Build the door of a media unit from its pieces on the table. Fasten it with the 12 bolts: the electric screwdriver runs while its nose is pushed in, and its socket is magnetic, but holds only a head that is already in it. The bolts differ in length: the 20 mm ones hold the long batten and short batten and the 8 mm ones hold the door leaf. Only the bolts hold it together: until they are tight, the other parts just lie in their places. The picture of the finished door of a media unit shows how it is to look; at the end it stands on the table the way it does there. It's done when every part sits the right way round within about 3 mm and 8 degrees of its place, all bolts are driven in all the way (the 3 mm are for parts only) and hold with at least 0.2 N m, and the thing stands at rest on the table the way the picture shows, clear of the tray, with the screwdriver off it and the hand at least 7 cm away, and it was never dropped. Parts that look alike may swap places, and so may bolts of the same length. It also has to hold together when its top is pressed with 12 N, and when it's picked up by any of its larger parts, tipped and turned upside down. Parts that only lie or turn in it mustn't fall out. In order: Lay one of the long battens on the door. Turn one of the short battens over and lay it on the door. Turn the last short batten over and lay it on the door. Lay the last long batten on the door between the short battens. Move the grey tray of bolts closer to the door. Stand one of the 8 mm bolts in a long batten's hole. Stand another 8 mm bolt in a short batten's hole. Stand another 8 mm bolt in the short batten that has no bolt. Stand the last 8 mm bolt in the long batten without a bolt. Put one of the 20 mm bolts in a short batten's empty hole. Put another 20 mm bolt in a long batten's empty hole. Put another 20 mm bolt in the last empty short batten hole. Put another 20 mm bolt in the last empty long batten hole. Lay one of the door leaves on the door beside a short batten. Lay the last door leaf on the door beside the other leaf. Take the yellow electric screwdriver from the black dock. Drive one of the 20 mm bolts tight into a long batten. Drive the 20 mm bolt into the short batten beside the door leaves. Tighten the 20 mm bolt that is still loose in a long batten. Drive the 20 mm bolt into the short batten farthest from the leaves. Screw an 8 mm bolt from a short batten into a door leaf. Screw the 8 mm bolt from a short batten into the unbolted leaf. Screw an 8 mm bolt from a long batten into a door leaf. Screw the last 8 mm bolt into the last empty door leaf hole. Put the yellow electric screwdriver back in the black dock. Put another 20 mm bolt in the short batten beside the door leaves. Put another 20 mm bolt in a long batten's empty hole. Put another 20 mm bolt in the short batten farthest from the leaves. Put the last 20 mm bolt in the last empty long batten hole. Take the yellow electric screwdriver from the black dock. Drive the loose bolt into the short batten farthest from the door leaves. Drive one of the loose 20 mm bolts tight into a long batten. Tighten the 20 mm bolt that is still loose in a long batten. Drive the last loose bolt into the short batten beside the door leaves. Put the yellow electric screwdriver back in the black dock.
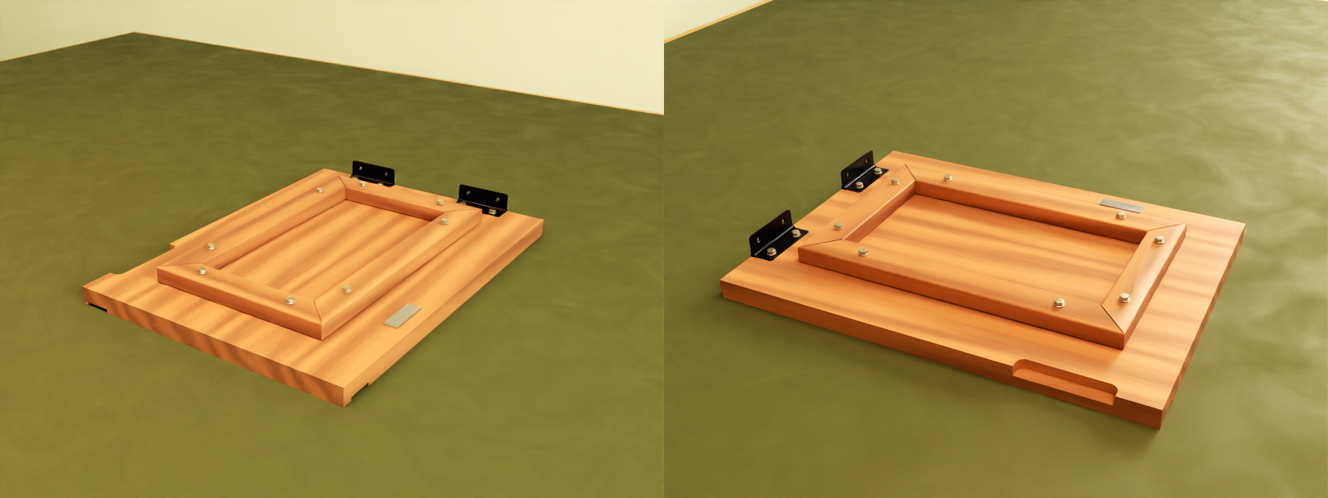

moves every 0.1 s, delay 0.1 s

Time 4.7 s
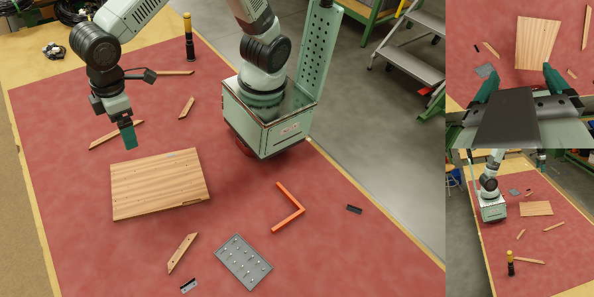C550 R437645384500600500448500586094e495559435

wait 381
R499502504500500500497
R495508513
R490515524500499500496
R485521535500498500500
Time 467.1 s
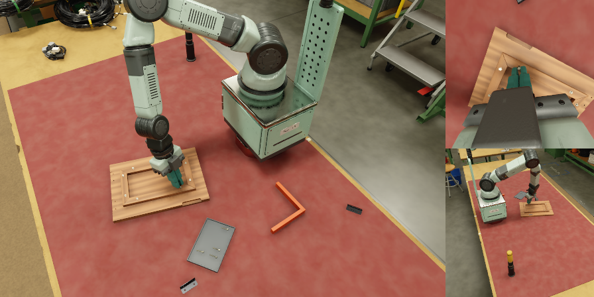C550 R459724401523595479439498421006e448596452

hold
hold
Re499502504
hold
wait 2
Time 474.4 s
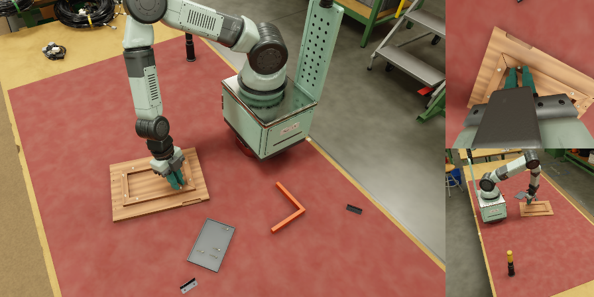C550 R459725401523595479438498421021e448598452

hold
hold
R500499500500501500500
R500494497500503500500
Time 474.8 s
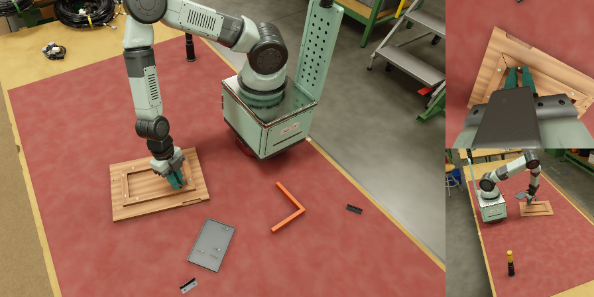C550 R459725401523595479438498421014e448598452

R501488493499507499505
R500487483498518498500
R499489475497529497510
R499491468496535497500
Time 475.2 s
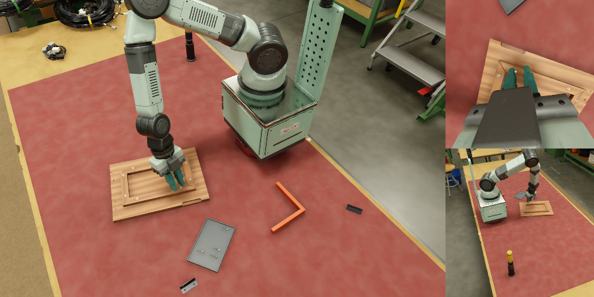C550 R459720395519594472421498439024e450594450

R500491465495538497504
R501492465495538498500
R501492466495538499505
R500493466494538500500
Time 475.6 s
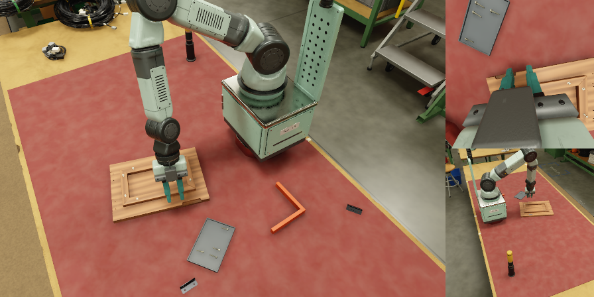C550 R460717380503591459401498490033e457589437

R497495468494537500504
R497496467494538501500
R497496468495538502505
R498498469495538503500
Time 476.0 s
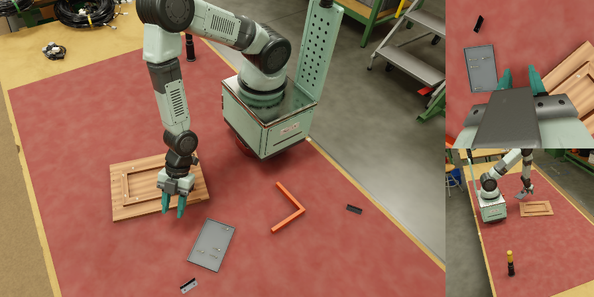C550 R459715366478587456410499543042e469587419

R497500470496538503505
R498502471496538504500e544510453
R499503470497538505504
R500505471498538505500e544520458
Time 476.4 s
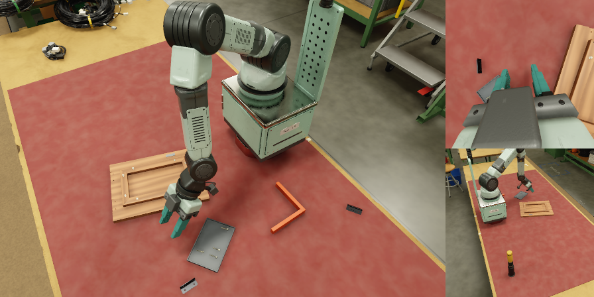C550 R458715354453583470446499584051e488590400

R501505470497538505505
R501505472498539506500
R502505473499539506504
R503507475500538505500
